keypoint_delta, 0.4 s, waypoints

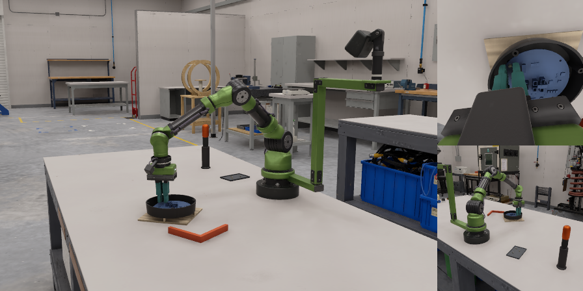R -196 466 1579, 2 100 6, 99 -1 -16, 11. Camera 513, 0 17 98, 100 0 0

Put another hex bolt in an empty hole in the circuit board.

R503472511490500503516499503
